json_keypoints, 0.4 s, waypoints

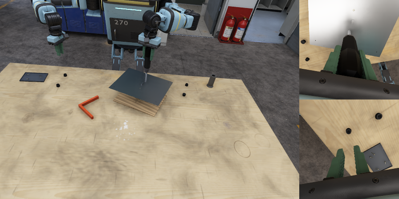R 401 -405 177, 0 0 -100, 95 -31 0, 20. L 555 136 281, -1 0 -100, -44 -90 0, 33. Base. Camera 1556 76 837, -75 7 -65, 2 100 10
{"right": {"points": [400.6, -405.4, 297.2, 381.5, -399.2, 177.1, 419.8, -411.8, 177.2]}, "left": {"points": [555.9, 135.5, 400.9, 543.5, 112.1, 280.8, 566.9, 159.9, 280.9]}, "base": [0.0, 0.0, 0.000]}

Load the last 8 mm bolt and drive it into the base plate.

{"right": {"points": [400.7, -405.3, 297.1, 381.6, -399.1, 177.1, 419.9, -411.7, 177.2]}, "left": {"points": [555.8, 135.5, 405.0, 550.9, 126.9, 285.0, 559.4, 145.0, 285.0]}, "base": [0.0, 0.1, 0.000]}
